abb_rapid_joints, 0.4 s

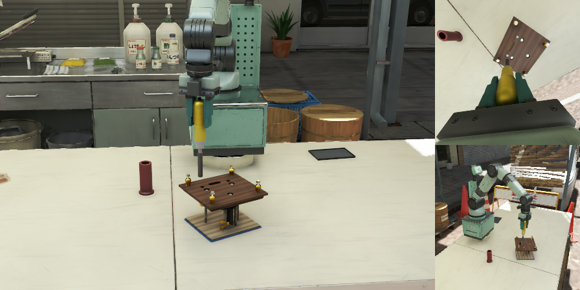R joints 8 29 -4 98 2 53 12, 485 -126 295, 1 0 -100, 42 91 0, 35. Camera 1838 -210 707, -94 9 -33, 9 100 1
MoveAbsJ [8.2,29.1,-4.0,97.5,2.4,53.1,12.1], vmax, fine, tool0;
g_MoveTo 34.7;

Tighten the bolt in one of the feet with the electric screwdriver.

MoveAbsJ [9.6,26.8,-4.5,98.9,2.1,53.8,10.4], vmax, fine, tool0;
g_MoveTo 0.1;
